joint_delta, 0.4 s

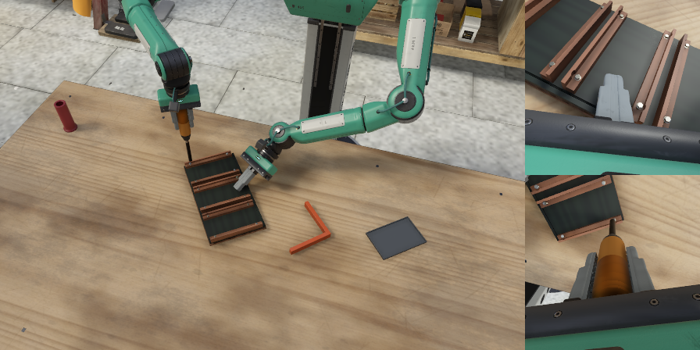R joints 63 53 -71 102 -106 89 16, 575 -308 210, 1 1 -100, 51 -86 0, 33. L joints 50 10 -98 77 -14 -41 -94, 615 -130 30, 73 -46 -51, -54 -84 0, 0. Torso joints 736. Base. Camera 1411 192 1122, -61 -19 -77, -30 95 0

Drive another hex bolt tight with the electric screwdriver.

R495513501510503498498490 L499495495486513506496503 B500500500
